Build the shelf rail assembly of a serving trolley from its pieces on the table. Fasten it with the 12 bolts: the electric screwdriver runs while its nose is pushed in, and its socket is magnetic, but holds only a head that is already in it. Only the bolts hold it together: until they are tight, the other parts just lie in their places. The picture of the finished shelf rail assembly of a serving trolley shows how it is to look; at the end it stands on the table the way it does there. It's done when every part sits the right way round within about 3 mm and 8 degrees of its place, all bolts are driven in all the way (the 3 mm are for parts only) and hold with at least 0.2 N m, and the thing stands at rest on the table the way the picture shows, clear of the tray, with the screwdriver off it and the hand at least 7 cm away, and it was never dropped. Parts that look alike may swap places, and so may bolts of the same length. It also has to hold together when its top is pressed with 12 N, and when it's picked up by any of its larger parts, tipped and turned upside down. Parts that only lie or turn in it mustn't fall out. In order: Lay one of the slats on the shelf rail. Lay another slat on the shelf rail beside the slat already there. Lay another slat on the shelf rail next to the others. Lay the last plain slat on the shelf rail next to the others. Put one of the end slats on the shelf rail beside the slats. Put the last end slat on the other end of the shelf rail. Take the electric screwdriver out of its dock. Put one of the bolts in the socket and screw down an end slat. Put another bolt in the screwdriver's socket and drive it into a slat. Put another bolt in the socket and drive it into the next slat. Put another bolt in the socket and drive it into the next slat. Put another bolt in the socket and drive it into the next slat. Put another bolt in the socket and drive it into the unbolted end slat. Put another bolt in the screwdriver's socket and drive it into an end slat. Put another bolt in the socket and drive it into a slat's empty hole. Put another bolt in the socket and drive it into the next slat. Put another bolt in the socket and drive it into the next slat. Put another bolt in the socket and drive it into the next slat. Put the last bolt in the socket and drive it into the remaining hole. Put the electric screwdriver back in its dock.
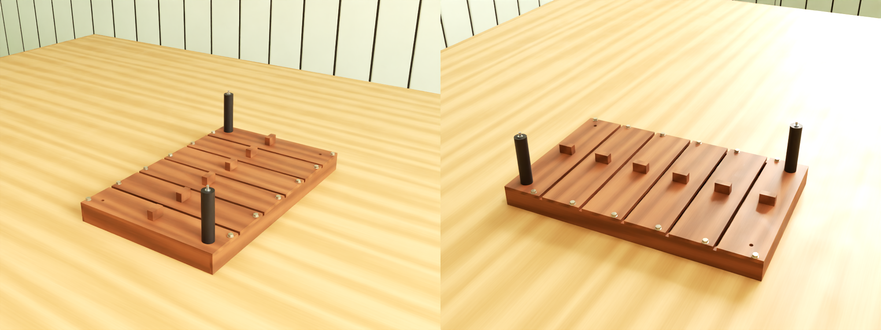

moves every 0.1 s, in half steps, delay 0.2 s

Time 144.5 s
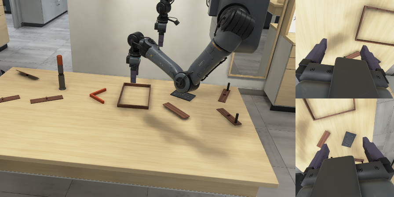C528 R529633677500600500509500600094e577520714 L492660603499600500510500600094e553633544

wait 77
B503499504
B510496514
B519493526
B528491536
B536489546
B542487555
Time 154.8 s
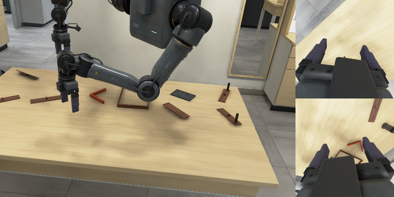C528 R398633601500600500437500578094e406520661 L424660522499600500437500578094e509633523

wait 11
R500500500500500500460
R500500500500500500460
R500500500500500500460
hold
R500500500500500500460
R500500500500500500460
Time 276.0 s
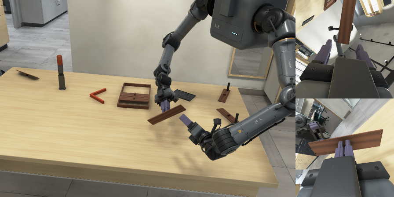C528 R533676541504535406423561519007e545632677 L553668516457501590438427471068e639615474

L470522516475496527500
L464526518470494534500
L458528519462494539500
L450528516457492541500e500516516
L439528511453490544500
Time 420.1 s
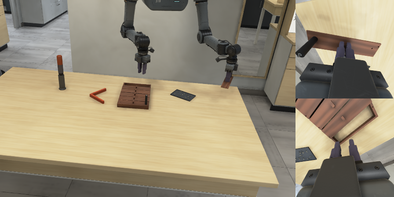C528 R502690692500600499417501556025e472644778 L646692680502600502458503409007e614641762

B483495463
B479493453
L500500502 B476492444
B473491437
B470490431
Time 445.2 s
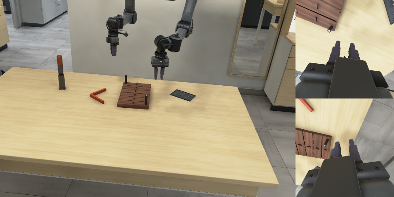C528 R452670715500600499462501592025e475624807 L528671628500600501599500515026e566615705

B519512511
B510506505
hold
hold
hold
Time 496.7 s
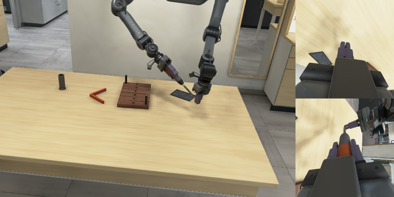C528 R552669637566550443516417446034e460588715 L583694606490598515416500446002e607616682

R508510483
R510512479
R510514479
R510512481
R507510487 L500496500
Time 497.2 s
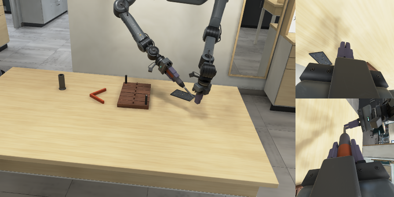C528 R554672633566550443516417446034e464590713 L583694606490598515416500446002e607616682

R503506494
R500502498
R502502500
R504500500
hold
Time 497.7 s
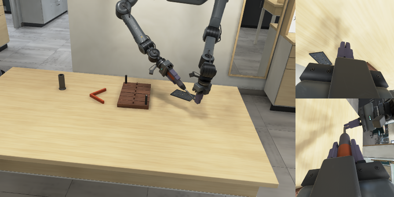C528 R555674631566549443516417446034e468592712 L583694606491599514416500446002e607616682

R506500501
R509500505498504502500
R518500514496510504500
R522500520504520498500e507516511
R527498521520538482500
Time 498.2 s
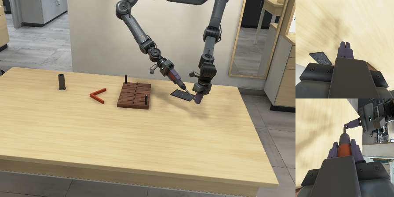C528 R557674632563549440515417447034e468592712 L583694606491599514416500446002e607616682

R528498517530552466500 L496498500
R528500515533554458500
R519500510533550454500
R510500503534542450500e516532530
R502500498534538446500
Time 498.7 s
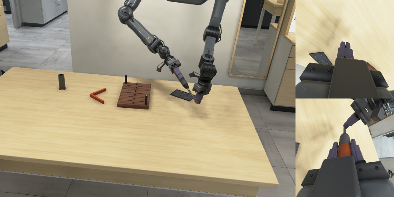C528 R563673637548551428470433432034e471602721 L584694606491599514416500446002e607616682

R500500496534538446500
R502500498536538445500
R502500498536538445500
R502500498527530457500
R502500498513516476500
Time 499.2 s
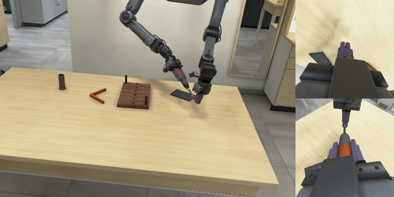C528 R564673637547551428423484438034e475610730 L584694606491599514416500446002e607616682

hold
hold
hold
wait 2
R502500500e499496494
R501498506498502502500
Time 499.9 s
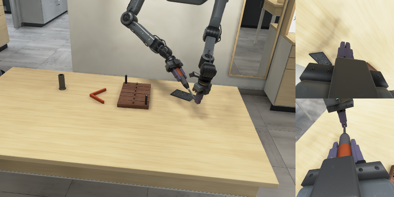C528 R564673637547550428416502446034e476612734 L584694606491599514416500446002e607616682

R502496518494508503500
R506494532488514503500
R511496541485518506500
R513494541483520506500
R512496533487516506500 L500502498
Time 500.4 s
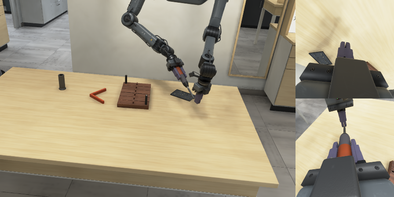C528 R564673642540547421412496453034e477614738 L583694606490598515416500446002e607616682

R509498523491512505500
R505498511492508503500 L500500498
hold
hold
hold
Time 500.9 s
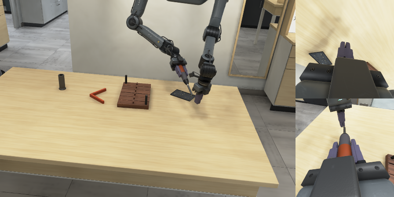C528 R567672649528541413407488465034e485619745 L583694606490598515416500446002e606616682

hold
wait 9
R502500498
R505502493
R509508487
R512512482
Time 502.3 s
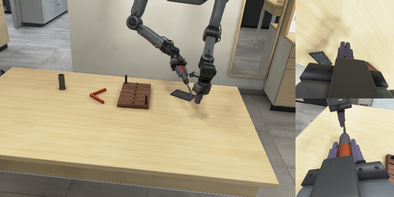C528 R567673648528541413407488465034e486620745 L583694606490598515416500446002e607616682

R512512480e518500480
R510512481
R506510485
R507504491 L500498500
R504502496
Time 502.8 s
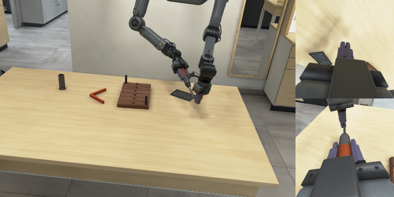C528 R570676644528540413407488465034e490620741 L583694606490598515416500446002e607616682

hold
R500500498
R498500496
hold
R495500495
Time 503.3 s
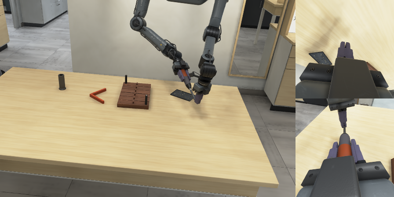C528 R571677643528540413407488465034e492620740 L583694606490598514416500446002e607616682

R487498493504494498500
R477496489504486498500
R470496485494470517500
R472496485485458540500 L498498500
R476496485478454549500
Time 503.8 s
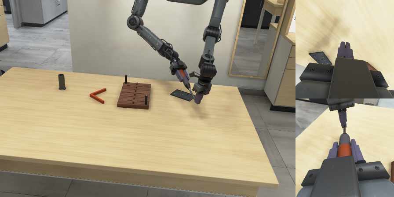C528 R567677641537541416411489456034e487618739 L583694606490598514416500446002e607616682

R480498486472454552500
R489500491468460554500e477466454
R498502498466466554500
R502502500466470556500
R500502500464470557500
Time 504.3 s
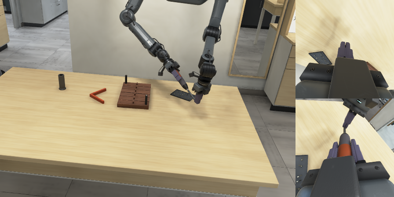C528 R562676638550542424453440436034e474608728 L583694606490598515416500446001e607616682

R500500498464468557500
R500500496468472552500e500474464
R500500498482484532500
R500500498495494511500
hold
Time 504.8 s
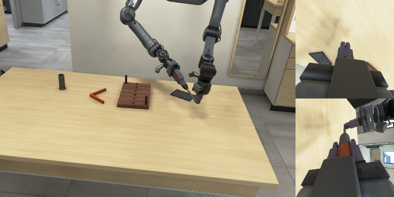C528 R562677638549542424507411456034e474603719 L583694606491599514416500446001e607616682

hold
hold
hold
L500500500500500500514
L500500500500500500511
hold
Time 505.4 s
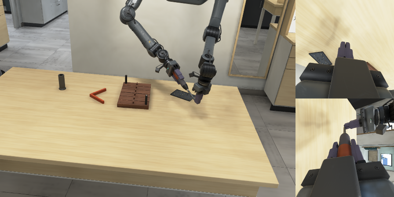C528 R562677638550542424509411456034e474602718 L583694606491598515416500446001e607616682

hold
hold
R502496500498500500500
hold
hold
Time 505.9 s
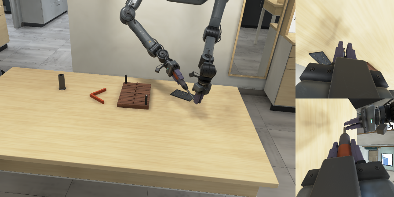C528 R562677638549543424510411456034e474602718 L583694606491598514416500446012e607616682

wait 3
R496496502
R493492509
R490488515
R488484520
R488484516
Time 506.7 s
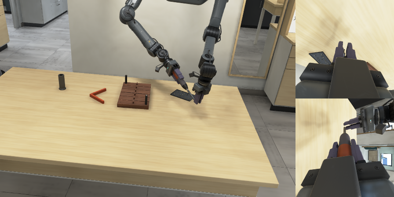C528 R562676639549543424510411456034e473601718 L583694606491598515416500446012e607616682

R491488509
R495494505
hold
hold
hold
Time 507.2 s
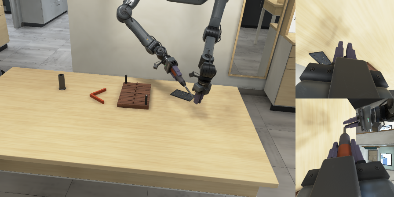C528 R559674643549543424510411456034e468600720 L583694606490598515416500446012e607616682

hold
hold
hold
hold
hold
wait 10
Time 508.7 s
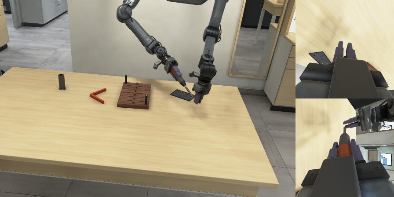C528 R559674643549543424510411456034e469600720 L583694606491598515416500446012e607616682

hold
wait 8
L500500500500502500497
R492494499502500500500 L499502508498504500506
R477488497506500503500 L498502520496510502500
R451480496511500509500 L497502545492520503500
